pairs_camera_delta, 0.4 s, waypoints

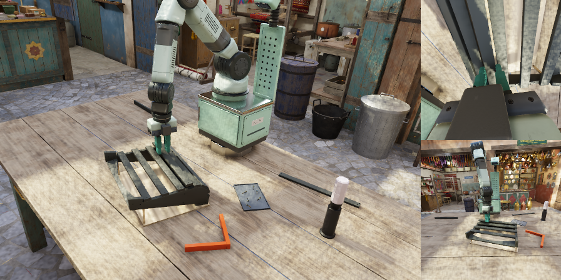R -176 34 1186, -5 88 47, -87 19 -45, 23. Camera 713, 5 -88 -47

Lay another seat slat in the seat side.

position x=+0 y=+7 z=+4 rotation rx=-0.2 ry=-0.1 rz=+0.4 grip=-13
